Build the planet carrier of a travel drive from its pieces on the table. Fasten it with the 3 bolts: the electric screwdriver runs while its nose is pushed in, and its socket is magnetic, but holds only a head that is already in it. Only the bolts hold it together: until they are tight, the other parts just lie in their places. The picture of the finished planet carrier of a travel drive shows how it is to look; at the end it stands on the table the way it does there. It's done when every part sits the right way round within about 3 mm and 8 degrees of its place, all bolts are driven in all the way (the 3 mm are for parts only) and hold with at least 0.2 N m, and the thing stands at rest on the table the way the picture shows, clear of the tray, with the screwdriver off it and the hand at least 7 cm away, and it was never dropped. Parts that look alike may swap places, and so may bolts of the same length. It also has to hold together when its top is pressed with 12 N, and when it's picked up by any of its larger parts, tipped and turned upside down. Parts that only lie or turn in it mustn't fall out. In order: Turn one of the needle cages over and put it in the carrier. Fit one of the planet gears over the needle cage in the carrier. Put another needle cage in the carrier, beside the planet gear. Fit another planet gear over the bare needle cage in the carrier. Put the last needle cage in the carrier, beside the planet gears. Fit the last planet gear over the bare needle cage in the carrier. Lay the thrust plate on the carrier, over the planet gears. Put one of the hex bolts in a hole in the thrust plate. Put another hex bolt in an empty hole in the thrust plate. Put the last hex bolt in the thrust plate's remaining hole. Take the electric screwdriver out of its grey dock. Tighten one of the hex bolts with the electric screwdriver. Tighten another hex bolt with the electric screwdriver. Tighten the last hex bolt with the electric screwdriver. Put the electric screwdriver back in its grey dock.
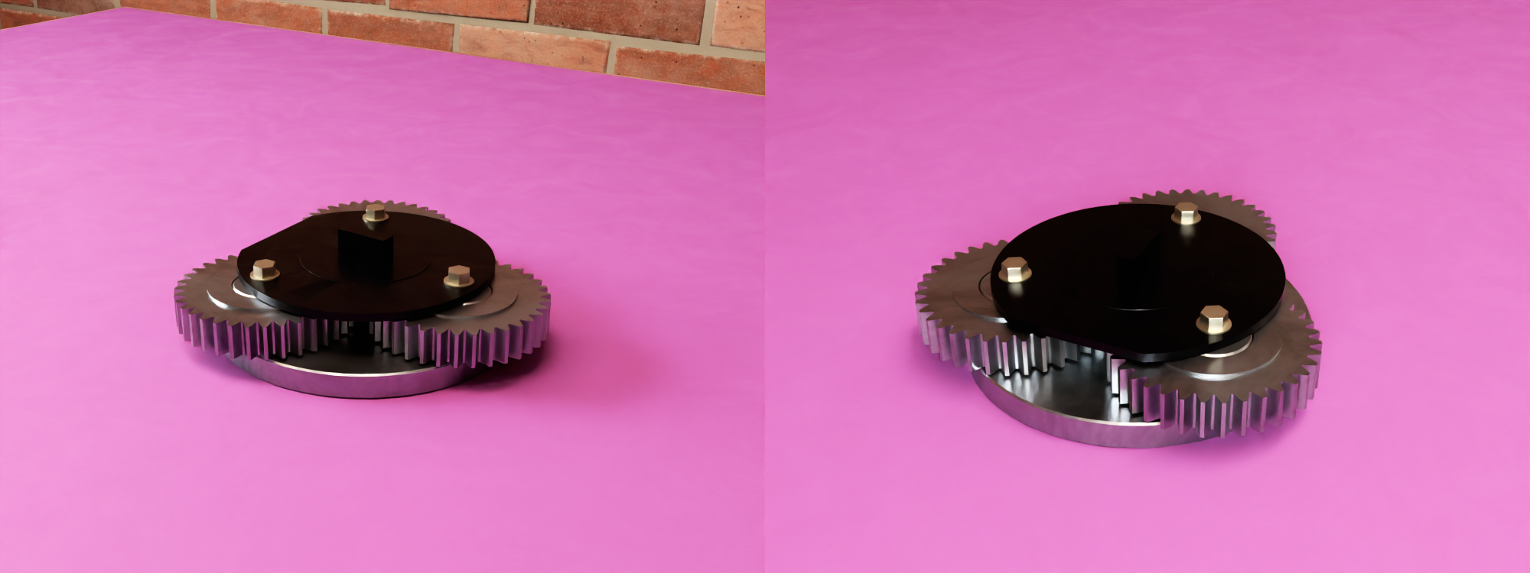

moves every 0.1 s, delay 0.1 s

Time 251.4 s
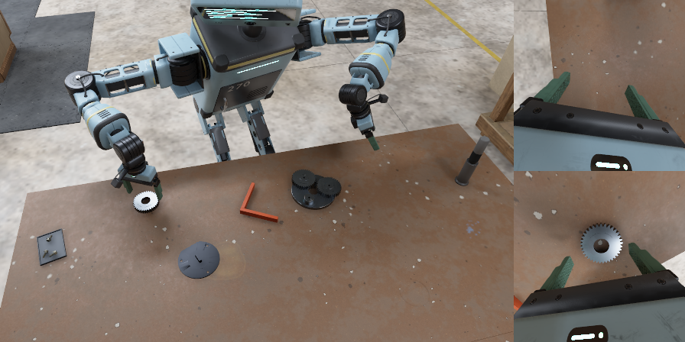C547 R403756470501600500404500528101e355689529 L608742522551586495492499400101e620666584

R500500500
hold
R500500500500500500497
R500500500
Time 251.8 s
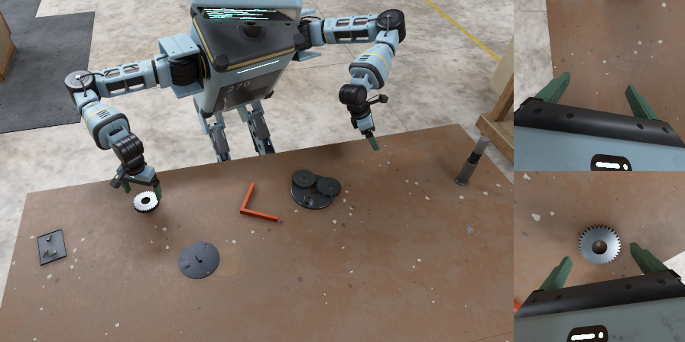C547 R403756470500600500404500528103e356689529 L608742522551586495492499400101e620666584

hold
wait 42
R500503500
R500510501
R500516501
